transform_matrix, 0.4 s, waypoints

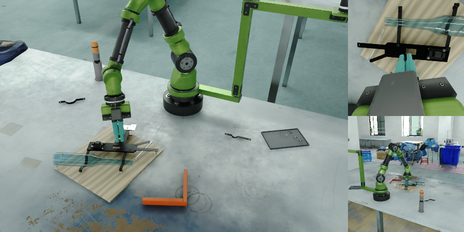R 352 -92 57, 29 20 -94, 57 -82 0, 6. Camera 1054 430 787, -73 -33 -60, -41 91 0
matrix: 0.773 0.566 0.286 0.352 0.529 -0.825 0.199 -0.092 0.349 -0.002 -0.937 0.057; gripper: 0.006

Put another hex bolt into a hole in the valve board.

matrix: 0.771 0.569 0.285 0.352 0.533 -0.822 0.200 -0.092 0.348 -0.003 -0.937 0.054; gripper: 0.000
